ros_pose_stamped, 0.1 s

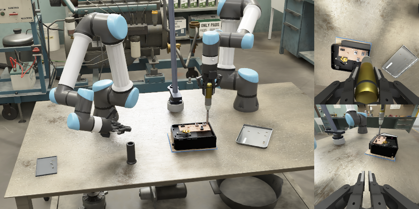R 392 -319 105, -32 87 -39, 94 34 0, 8. L 348 107 255, 1 -1 -100, -13 99 -1, 36. Camera 2127 -376 1045, -90 11 -43, 14 99 -3
right_pose: {position: {x: 0.3918, y: -0.3188, z: 0.1046}, orientation: {x: -0.479, y: -0.682, z: -0.316, w: 0.453}}
right_gripper: {position: 0.0080}
left_pose: {position: {x: 0.3481, y: 0.1071, z: 0.2553}, orientation: {x: -0.067, y: 0.998, z: -0.006, w: 0.002}}
left_gripper: {position: 0.0359}

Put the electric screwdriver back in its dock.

right_pose: {position: {x: 0.3919, y: -0.3188, z: 0.1047}, orientation: {x: -0.479, y: -0.682, z: -0.316, w: 0.453}}
right_gripper: {position: 0.0090}
left_pose: {position: {x: 0.3475, y: 0.1073, z: 0.2724}, orientation: {x: -0.067, y: 0.998, z: -0.004, w: 0.002}}
left_gripper: {position: 0.0273}
